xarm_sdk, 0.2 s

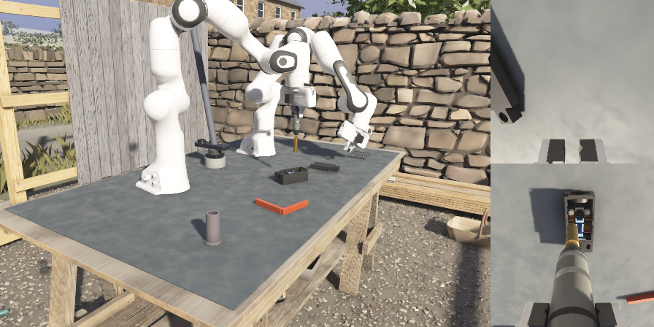R 405 31 285, 1 0 -100, 88 -47 1, 31. L 519 403 81, -20 -38 -90, 34 84 -43, 10. Camera 1057 -1378 490, -52 81 -27, 84 54 2
right.set_servo_cartesian([405.4, 30.5, 285.5, 179.5, -0.5, 61.8])
right.set_gripper_position(324)
left.set_servo_cartesian([518.7, 402.8, 80.9, -154.6, -2.4, 156.8])
left.set_gripper_position(103)

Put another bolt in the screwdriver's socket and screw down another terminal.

right.set_servo_cartesian([405.4, 30.7, 286.3, 179.5, -0.5, 61.8])
right.set_gripper_position(0)
left.set_servo_cartesian([529.3, 454.0, 73.5, -163.0, 3.3, 140.7])
left.set_gripper_position(105)
